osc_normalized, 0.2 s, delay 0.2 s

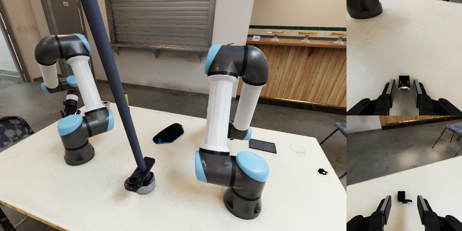R 593 -297 63, 73 -24 -64, -32 -95 -1, 46. L 303 736 27, -69 -33 -65, -44 90 0, 32. Camera -506 -309 682, 83 28 -48, 33 -94 1

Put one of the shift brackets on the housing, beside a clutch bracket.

[0.000, 0.000, 0.000, 0.000, 0.000, 0.000, -0.08, -0.001, 0.000, 0.000, 0.000, 0.000, 0.000, 0.99]
